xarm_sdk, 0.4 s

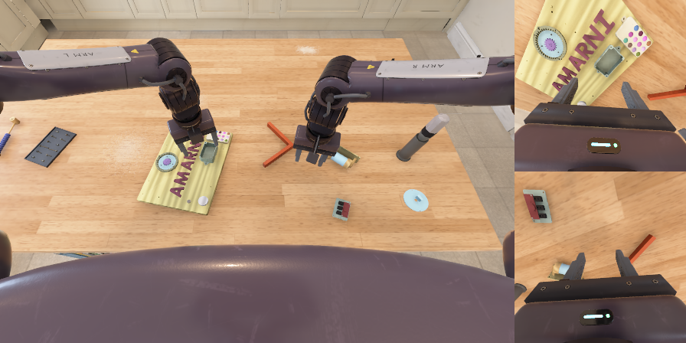R 472 -155 97, 0 -1 -100, 25 97 -1, 57. L 509 169 110, 1 -1 -100, 39 -92 1, 83. Base. Head 0 62. Camera 121 0 687, 47 0 -89, 0 -100 0
right.set_servo_cartesian([471.6, -154.7, 96.5, -179.6, 0.1, 165.4])
right.set_gripper_position(442)
left.set_servo_cartesian([508.7, 169.4, 110.0, 179.4, -0.3, 23.2])
left.set_gripper_position(638)
base.move(0.0, 0.0, 0.0)
head.move(-0.1, 62.0)

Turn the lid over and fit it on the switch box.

right.set_servo_cartesian([404.4, -204.3, 79.6, -179.0, -0.1, 162.1])
right.set_gripper_position(460)
left.set_servo_cartesian([508.7, 169.2, 110.0, 179.4, -0.3, 23.2])
base.move(0.0, -0.1, 0.0)
head.move(0.0, 61.9)
